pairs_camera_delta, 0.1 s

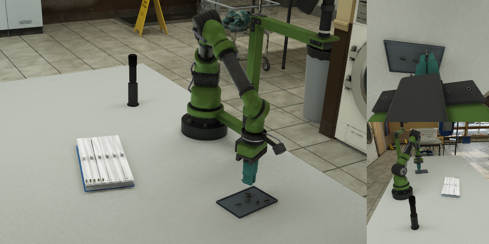R 186 161 1474, -3 90 43, 56 -34 76, 6. Camera 1538, 3 -92 -40

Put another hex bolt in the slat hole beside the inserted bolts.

position x=-31 y=-8 z=-5 rotation rx=+3.4 ry=-15.9 rz=-0.9 grip=-6
